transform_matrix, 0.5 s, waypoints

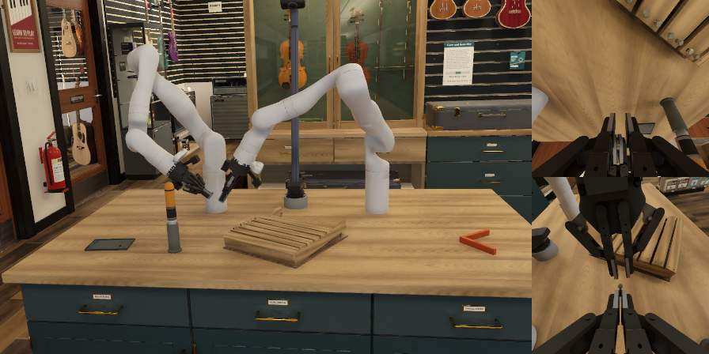R 335 -295 155, -1 78 -63, 99 -7 -10, 2. L 339 -224 148, 0 -50 -87, 100 0 0, 14. Camera 2002 176 633, -96 -14 -24, -14 99 -4
right matrix: 0.127 0.992 -0.006 0.335 0.624 -0.075 0.778 -0.295 0.771 -0.103 -0.628 0.155; gripper: 0.002
left matrix: 0.000 1.000 0.003 0.339 0.866 0.002 -0.500 -0.224 -0.500 0.002 -0.866 0.148; gripper: 0.014

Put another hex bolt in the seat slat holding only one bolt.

right matrix: 0.002 1.000 -0.001 0.339 0.607 -0.001 0.795 -0.276 0.795 -0.003 -0.607 0.116; gripper: 0.000
left matrix: 0.000 1.000 0.002 0.339 0.866 0.001 -0.500 -0.224 -0.500 0.002 -0.866 0.147
